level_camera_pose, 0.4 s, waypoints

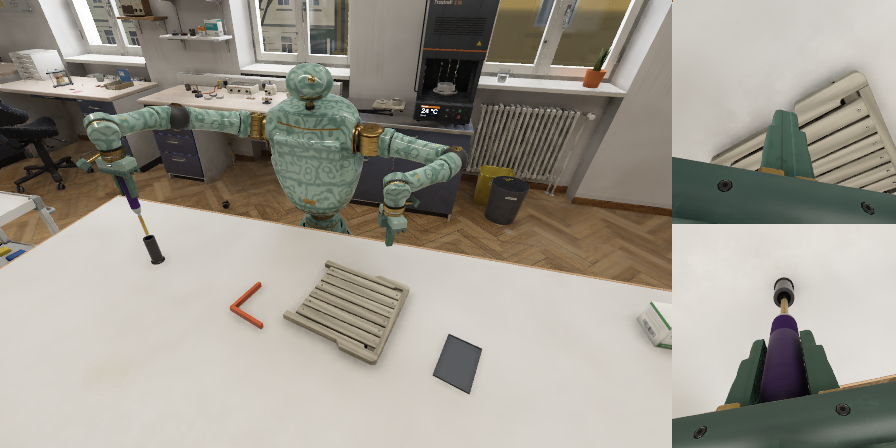R -670 527 905, 0 100 -1, -95 0 31, 30. L 179 674 835, -1 100 0, 28 0 -96, 0. Base. Camera 823, 0 58 81, 100 0 0
R333632476500600499405500531030 L545669459499600500528500404000 B500500500

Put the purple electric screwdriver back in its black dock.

R333646476500600498405500531020
